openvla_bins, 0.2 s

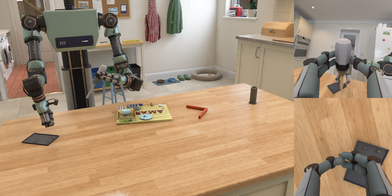R -492 137 1343, 22 87 45, 10 44 -89, 0, tips 0 -5 129, 12 4 130, -12 3 130. L -243 -126 1376, -77 -19 -61, -53 -37 77, 27, tips 0 22 144, 12 -22 146, -12 -22 146. Base. Camera 617, -4 -94 -34

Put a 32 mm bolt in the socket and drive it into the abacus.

102 145 117 104 97 145 0 128 128 128 128 128 128 128 128 128 128 128 128 128 128 128 25 128 128 128 128 128 128 128 128 128 128 128 128
